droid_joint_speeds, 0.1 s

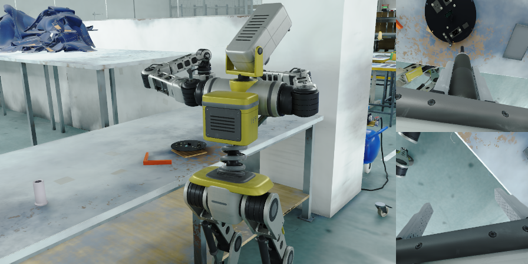R joints 95 -17 -98 46 -79 87 -75, 481 125 172, -1 0 -100, 69 73 -1, 110. L joints 109 74 -91 104 -80 105 107, 395 375 271, 0 -1 -100, 97 -24 1, 30. Torso joints 376. Base. Camera -1272 -620 649, 82 51 -27, 52 -85 -3

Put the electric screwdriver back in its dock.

[-0.02, -0.19, 0.02, -0.23, 0.01, 0.03, -0.14, 0.00, 0.02, 0.19, 0.03, 0.09, -0.01, 0.06, 0.03, 0.82, 0.000, -0.006, 0.001, 0.47]
